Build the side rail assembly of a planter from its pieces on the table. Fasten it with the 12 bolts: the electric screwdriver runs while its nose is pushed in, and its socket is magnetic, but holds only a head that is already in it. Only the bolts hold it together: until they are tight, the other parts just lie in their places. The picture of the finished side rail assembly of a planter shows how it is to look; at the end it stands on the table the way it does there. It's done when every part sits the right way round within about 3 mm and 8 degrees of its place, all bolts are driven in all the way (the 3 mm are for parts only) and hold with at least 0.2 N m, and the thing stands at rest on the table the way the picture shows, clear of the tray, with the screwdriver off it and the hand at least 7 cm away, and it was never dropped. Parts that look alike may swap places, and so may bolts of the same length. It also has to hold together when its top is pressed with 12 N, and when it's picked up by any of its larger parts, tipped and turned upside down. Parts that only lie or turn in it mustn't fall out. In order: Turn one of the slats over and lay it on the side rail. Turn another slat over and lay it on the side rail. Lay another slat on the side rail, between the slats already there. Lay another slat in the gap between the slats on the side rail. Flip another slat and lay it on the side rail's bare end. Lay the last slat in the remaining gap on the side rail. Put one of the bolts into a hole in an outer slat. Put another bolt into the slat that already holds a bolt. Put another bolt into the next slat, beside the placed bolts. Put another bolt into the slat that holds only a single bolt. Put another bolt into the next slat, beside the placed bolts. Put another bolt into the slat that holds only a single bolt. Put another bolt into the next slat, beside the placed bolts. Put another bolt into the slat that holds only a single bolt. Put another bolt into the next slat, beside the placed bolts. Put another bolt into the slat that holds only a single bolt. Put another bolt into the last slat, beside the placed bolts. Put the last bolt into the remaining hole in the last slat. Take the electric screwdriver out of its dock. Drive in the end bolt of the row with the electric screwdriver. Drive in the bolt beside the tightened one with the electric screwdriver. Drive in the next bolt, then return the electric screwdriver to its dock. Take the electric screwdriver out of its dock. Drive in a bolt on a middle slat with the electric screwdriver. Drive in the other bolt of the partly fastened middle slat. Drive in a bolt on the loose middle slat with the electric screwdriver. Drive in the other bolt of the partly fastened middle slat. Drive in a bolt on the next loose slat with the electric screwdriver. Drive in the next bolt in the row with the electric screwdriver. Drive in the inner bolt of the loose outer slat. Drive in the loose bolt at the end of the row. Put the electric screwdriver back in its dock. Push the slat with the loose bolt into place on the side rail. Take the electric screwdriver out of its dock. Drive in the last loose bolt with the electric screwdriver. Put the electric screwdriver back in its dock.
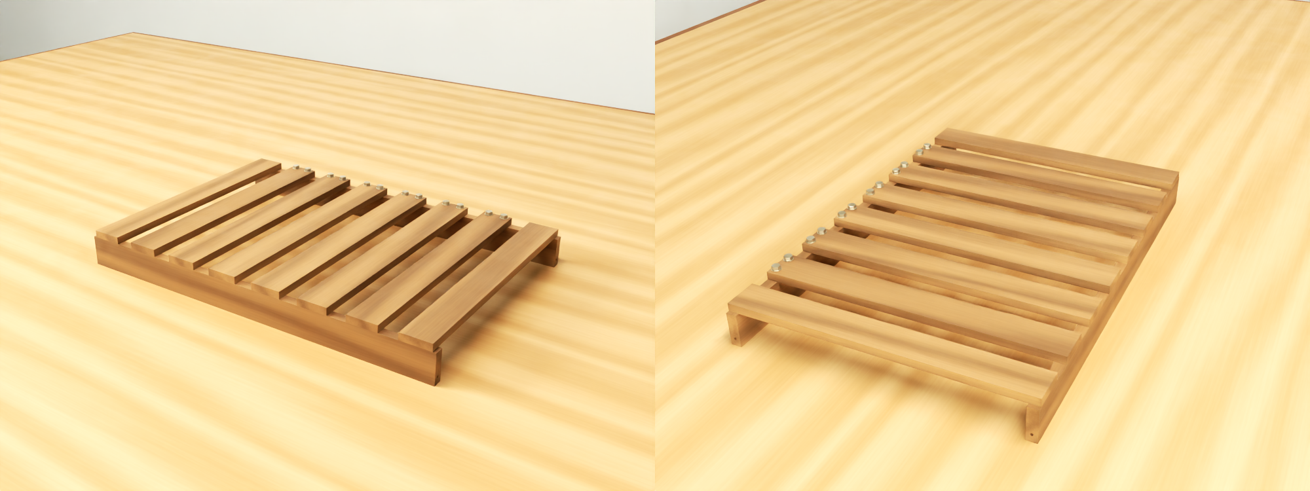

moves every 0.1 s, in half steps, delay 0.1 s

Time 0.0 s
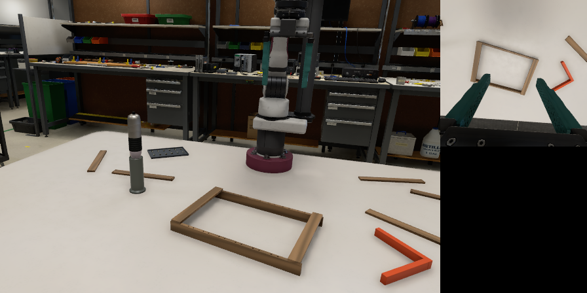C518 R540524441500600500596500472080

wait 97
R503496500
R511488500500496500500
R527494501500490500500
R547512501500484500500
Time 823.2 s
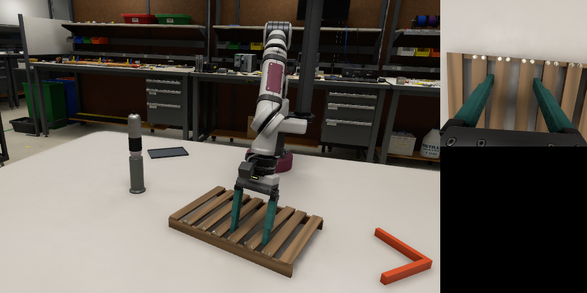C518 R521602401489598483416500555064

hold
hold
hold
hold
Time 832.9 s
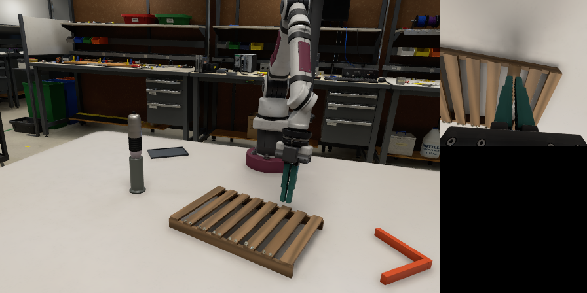C518 R546596432492599488586501449003

R501510501501506499500
hold
hold
hold
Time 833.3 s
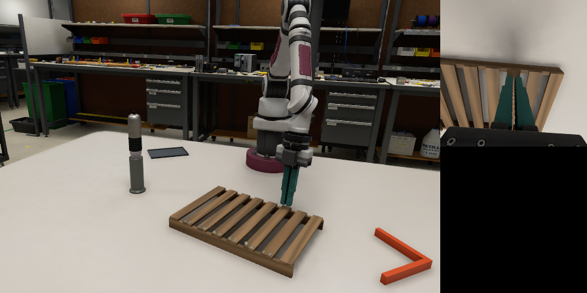C518 R547597432492599489584500446003

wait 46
R501506501
R503514503
R501514501
R500510500
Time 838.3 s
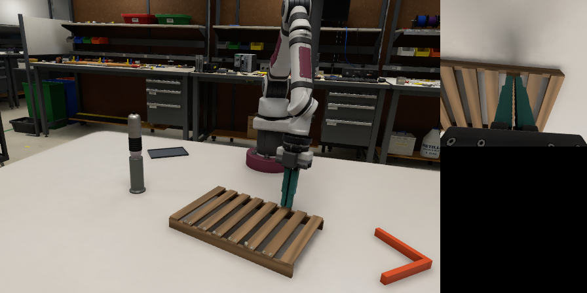C518 R547599432492599489584500446003

R500506500
R500504500
R500504500
hold
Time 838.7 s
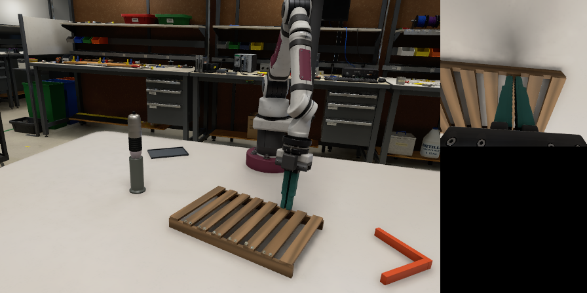C518 R547600432492599489584500446003

R497506500
R497504500
R499498501
R499490501
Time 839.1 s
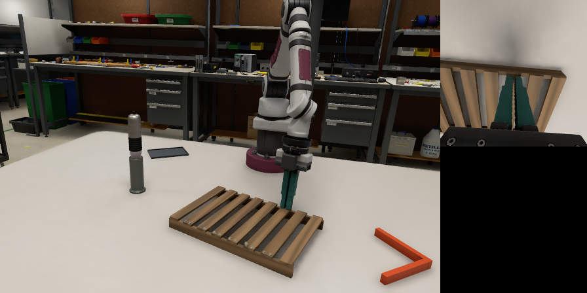C518 R547600432493599489584500446003

R500486500
R500488500
R500492500
hold
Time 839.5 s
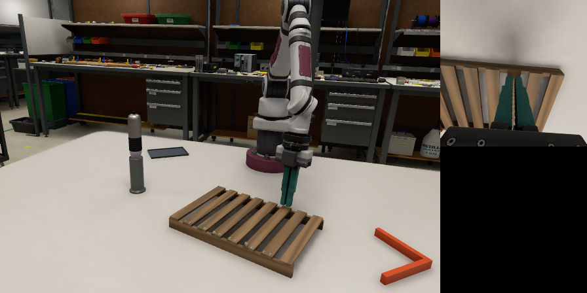C518 R547597432493599489584500446003

hold
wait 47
R500488500
R501470501500500500540
R499448501500500500540
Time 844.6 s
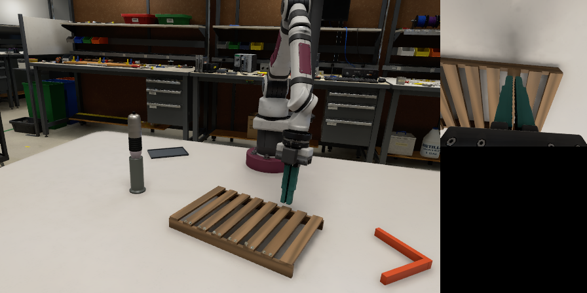C518 R547594432492599489584500446003

R497430500500500500540
R490416502500502500540
R482410505500502500536
R470408508500504500500
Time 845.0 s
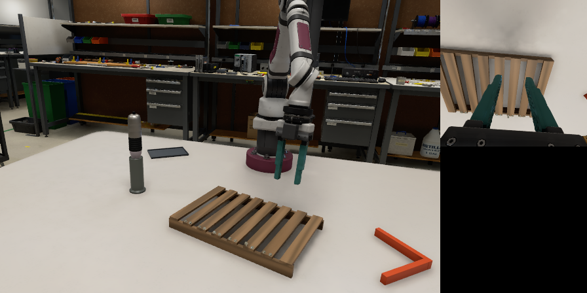C518 R545576433493599488584500445055

R458410512500506500500
R444418518501508501500
R432428521501508501500
R427436524501510501500
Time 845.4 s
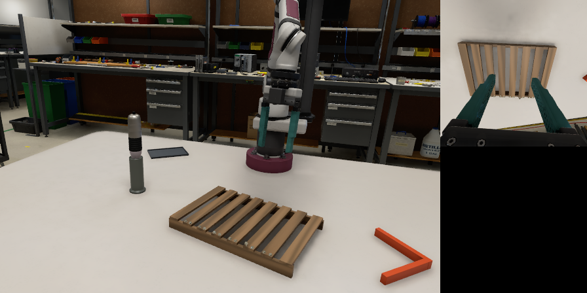C518 R533558437493599488581499441062

R423442528501512501500
R417450531500512503500
R413456530500512503500
R410462527500512503500
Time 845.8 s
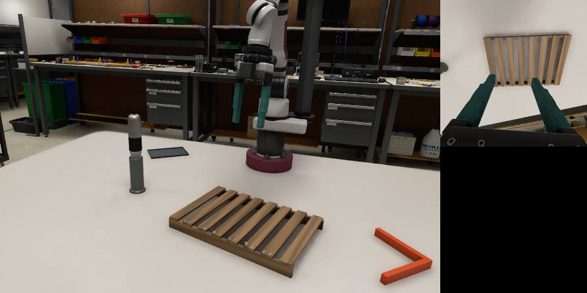C518 R513545444492599488575498433062

R406466528500512503500
R403474531500512503500
R403480534501512504500
R403484534501514504500
